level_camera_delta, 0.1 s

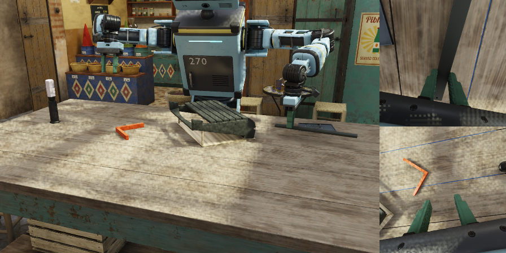R -367 243 1547, -7 97 -25, -96 0 27, 44. L 406 435 1324, 1 100 0, -47 1 -88, 22. Base. Camera 498, 0 32 95, 100 1 0

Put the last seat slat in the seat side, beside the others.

R500500500 L486489499500516499478 B500500500
